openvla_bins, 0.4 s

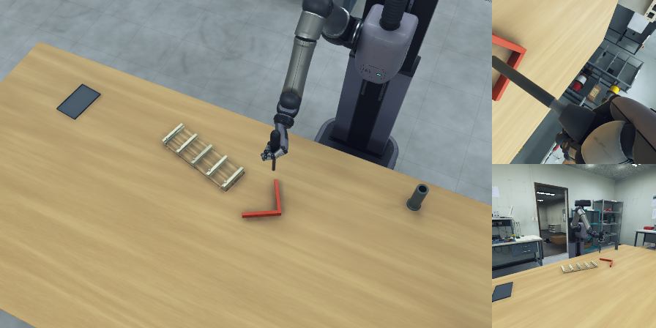R 58 -20 1615, -78 61 13, 52 76 -39, 0, tips 13 39 101, 20 39 104, 4 32 98, -9 33 67. Base. Camera 1552, -1 -53 -85

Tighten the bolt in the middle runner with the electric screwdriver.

60 124 149 126 152 166 0 128 128 128 128 128 128 128 128 128 128 128 128 128 128 128
